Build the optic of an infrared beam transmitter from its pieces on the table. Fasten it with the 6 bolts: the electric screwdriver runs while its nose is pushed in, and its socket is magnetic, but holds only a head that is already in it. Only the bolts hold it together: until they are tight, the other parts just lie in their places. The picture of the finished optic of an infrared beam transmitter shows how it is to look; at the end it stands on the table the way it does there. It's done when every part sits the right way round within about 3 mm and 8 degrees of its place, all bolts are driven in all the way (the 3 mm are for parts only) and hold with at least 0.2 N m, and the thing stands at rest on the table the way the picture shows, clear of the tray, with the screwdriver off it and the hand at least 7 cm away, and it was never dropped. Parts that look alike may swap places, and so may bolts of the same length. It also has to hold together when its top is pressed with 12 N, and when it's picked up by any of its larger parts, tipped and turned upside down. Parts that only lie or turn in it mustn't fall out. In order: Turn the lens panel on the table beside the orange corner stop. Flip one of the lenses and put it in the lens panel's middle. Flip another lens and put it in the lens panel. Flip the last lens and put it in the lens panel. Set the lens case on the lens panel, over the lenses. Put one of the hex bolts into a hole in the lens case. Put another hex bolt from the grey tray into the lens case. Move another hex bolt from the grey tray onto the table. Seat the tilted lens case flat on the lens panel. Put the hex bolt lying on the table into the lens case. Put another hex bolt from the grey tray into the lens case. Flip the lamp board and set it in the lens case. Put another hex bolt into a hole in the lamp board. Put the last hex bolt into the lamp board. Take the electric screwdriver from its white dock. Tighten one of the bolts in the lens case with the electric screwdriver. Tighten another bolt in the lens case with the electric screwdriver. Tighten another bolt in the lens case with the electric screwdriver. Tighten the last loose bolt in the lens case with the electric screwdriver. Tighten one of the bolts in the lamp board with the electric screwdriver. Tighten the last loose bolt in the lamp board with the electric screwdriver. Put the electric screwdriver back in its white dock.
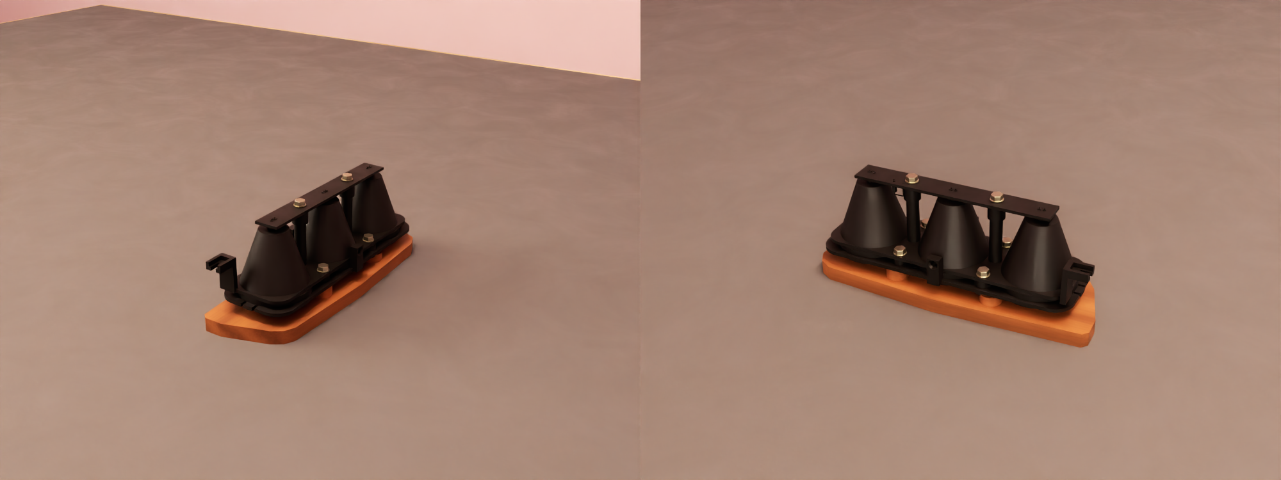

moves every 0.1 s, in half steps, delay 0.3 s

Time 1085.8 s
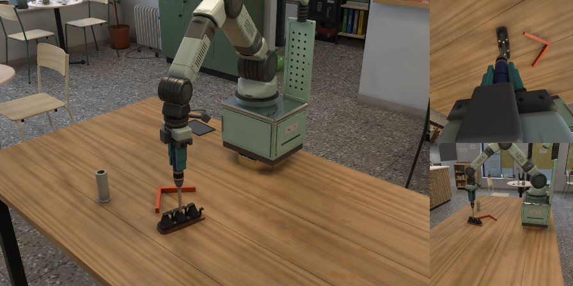C527 R469669547498600499446500584031e503561604

hold
hold
hold
hold
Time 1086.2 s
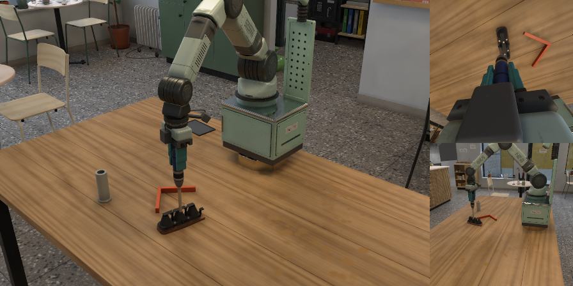C527 R469669547498600499446500584031e503561604

hold
hold
hold
hold
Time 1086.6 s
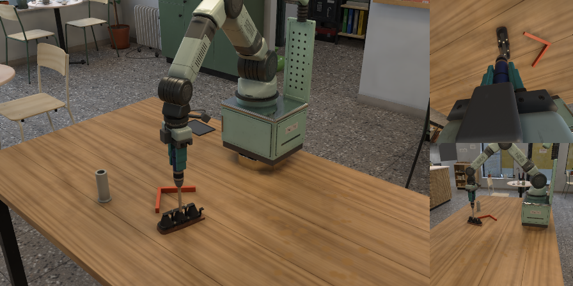C527 R469669547498600499446500584031e503561604

hold
hold
hold
hold
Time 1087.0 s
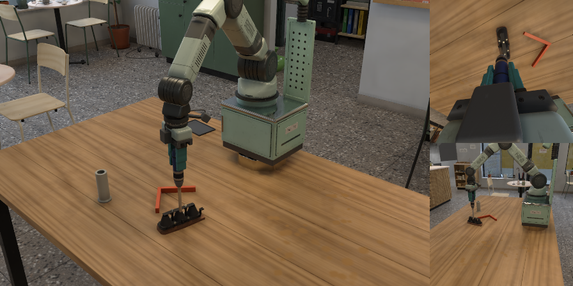C527 R469669547498600499446500584031e503561604

hold
hold
hold
hold
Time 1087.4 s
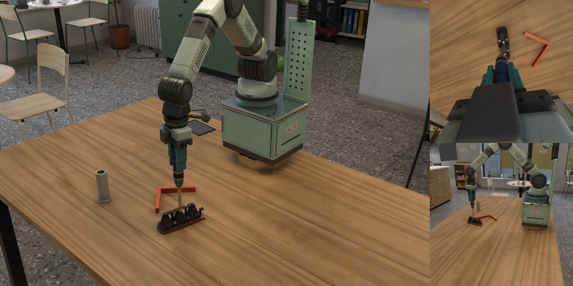C527 R469669547498600499446500584031e503561604

hold
hold
hold
hold
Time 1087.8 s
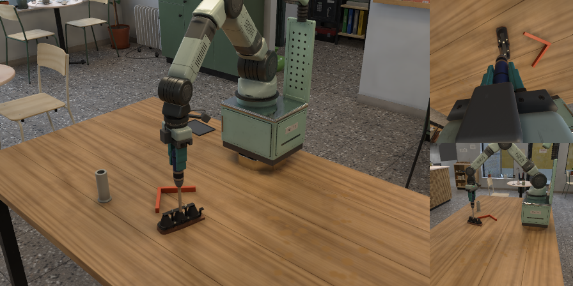C527 R469669547498600499446500584031e503561604

hold
hold
hold
hold
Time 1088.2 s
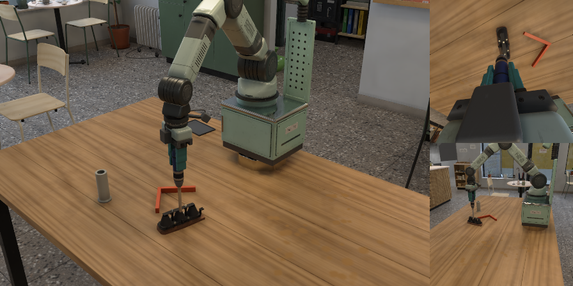C527 R469669547498600499446500584031e503561604

hold
hold
hold
hold
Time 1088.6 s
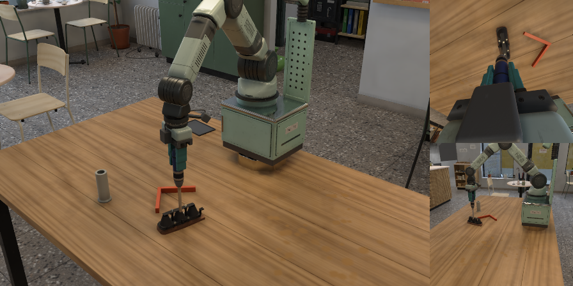C527 R469669547498600499446500584031e503561604

hold
hold
hold
hold
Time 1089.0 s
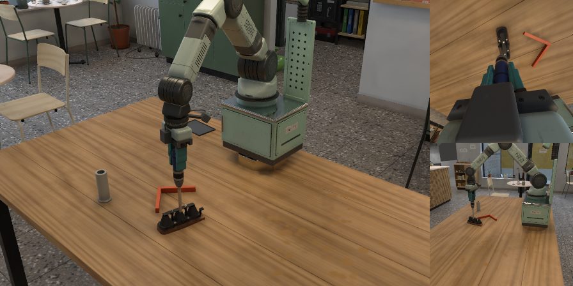C527 R469669547498600499446500584031e503561604

hold
hold
hold
hold
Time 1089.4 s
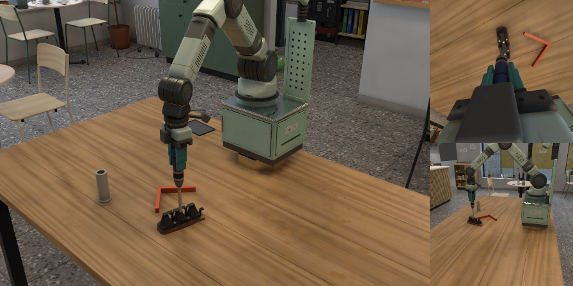C527 R469669547498600499446500584031e503561604

hold
hold
hold
hold
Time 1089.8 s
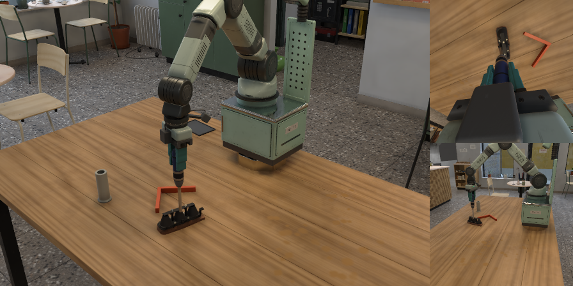C527 R469669547498600499446500584031e503561604

hold
hold
hold
hold
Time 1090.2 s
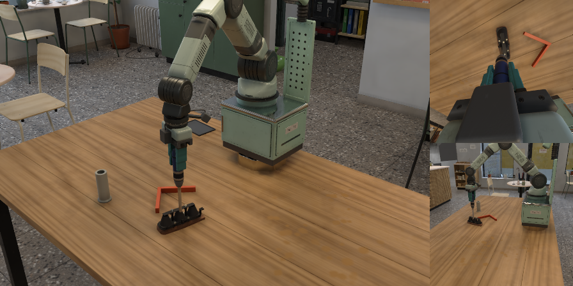C527 R469669547498600499446500584031e503561604

hold
hold
hold
hold
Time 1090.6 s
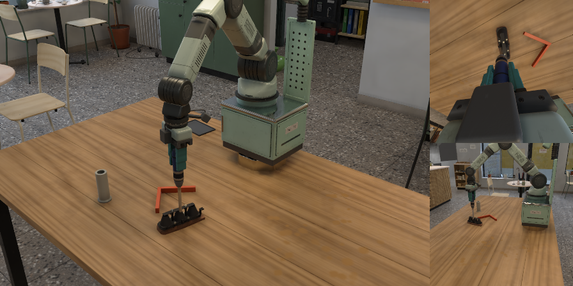C527 R469669547498600499446500584031e503561604

hold
hold
hold
hold
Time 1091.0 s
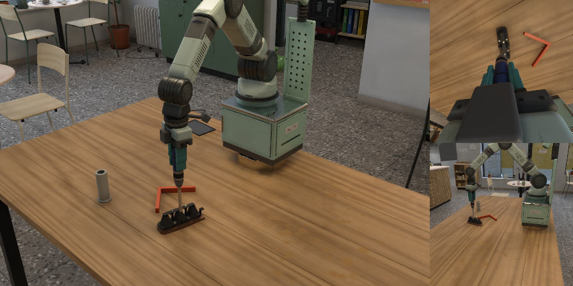C527 R469669547498600499446500584031e503561604

hold
hold
hold
hold
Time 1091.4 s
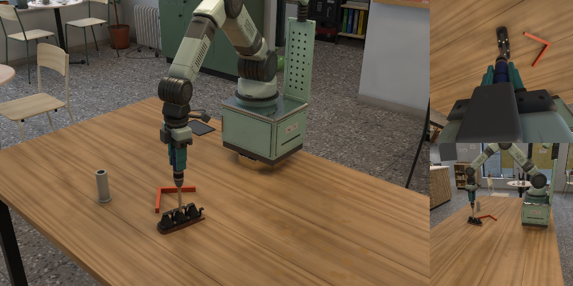C527 R469669547498600499446500584031e503561604

hold
hold
hold
hold
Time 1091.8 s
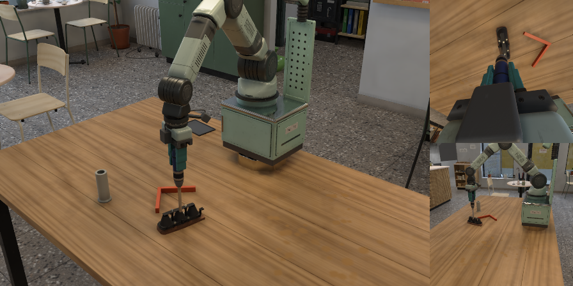C527 R469669547498600499446500584031e503561604

hold
hold
hold
hold
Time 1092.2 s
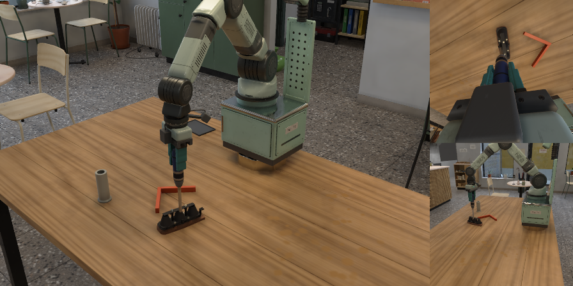C527 R469669547498600499446500584031e503561604

hold
hold
hold
hold
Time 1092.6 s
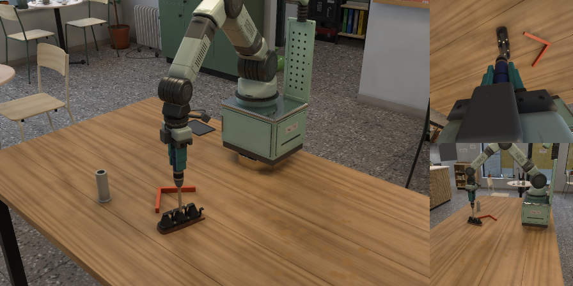C527 R469669547498600499446500584031e503561604

hold
hold
hold
hold
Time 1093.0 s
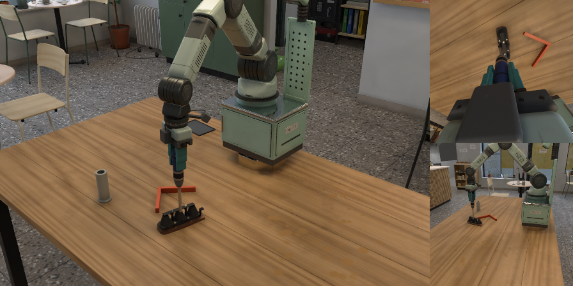C527 R469669547498600499446500584031e503561604

hold
hold
hold
hold
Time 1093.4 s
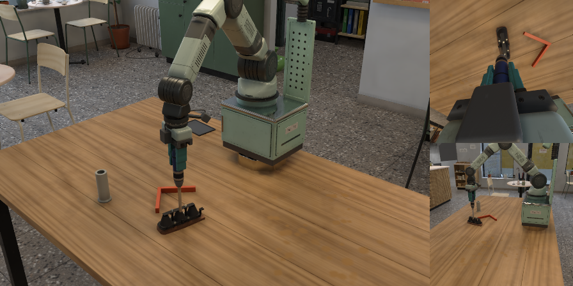C527 R469669547498600499446500584031e503561604

hold
hold
hold
hold
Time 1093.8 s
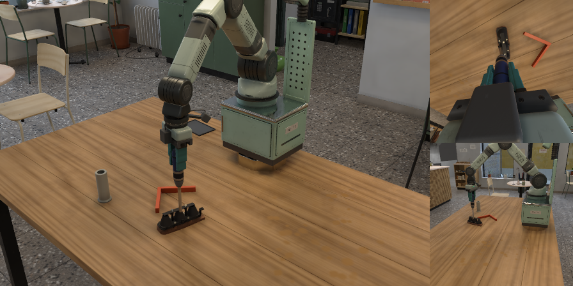C527 R469669547498600499446500584031e503561604

hold
hold
hold
hold
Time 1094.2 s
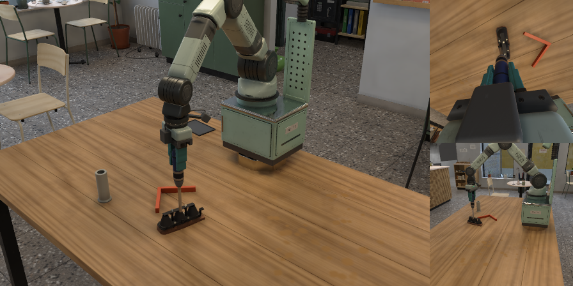C527 R469669547498600499446500584031e503561604

hold
hold
hold
hold
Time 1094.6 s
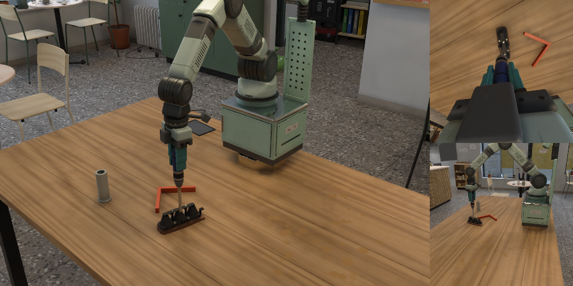C527 R469669547498600499446500584031e503561604

hold
hold
hold
hold
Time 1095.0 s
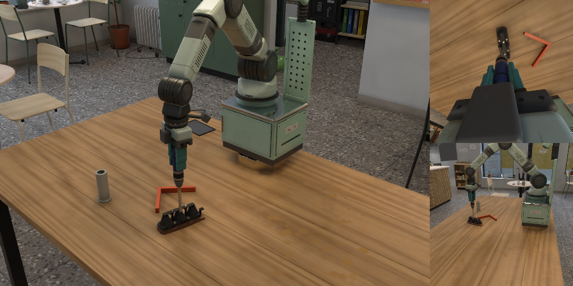C527 R469669547498600499446500584031e503561604

hold
hold
hold
hold
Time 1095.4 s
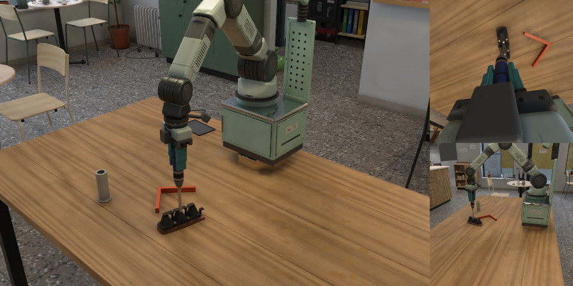C527 R469669547498600499446500584031e503561604

hold
hold
hold
hold
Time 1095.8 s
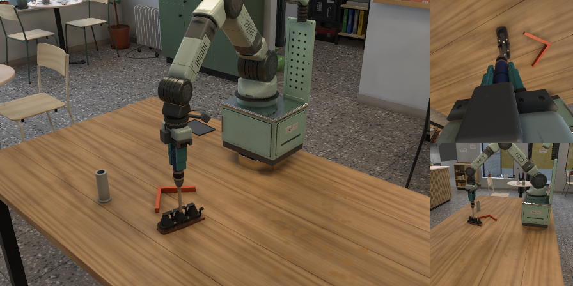C527 R469669547498600499446500584031e503561604

hold
hold
hold
hold
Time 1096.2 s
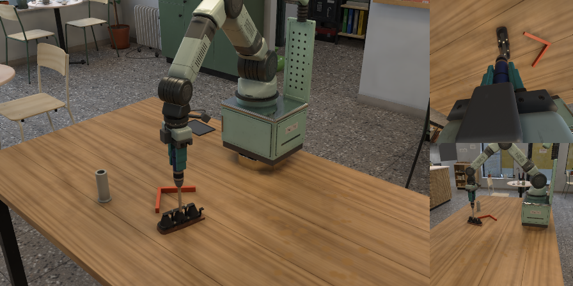C527 R469669547498600499446500584031e503561604

hold
hold
hold
hold
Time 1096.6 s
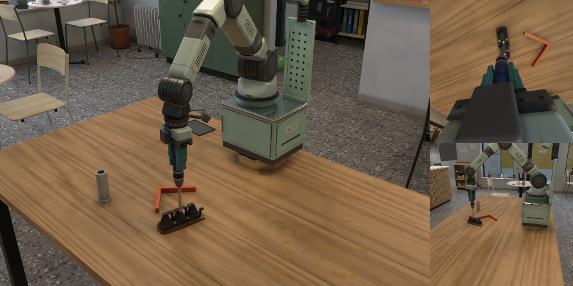C527 R469669547498600499446500584031e503561604

hold
hold
hold
hold
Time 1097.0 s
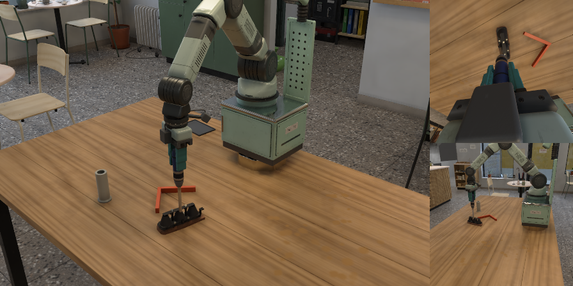C527 R469669547498600499446500584031e503561604

hold
hold
hold
hold
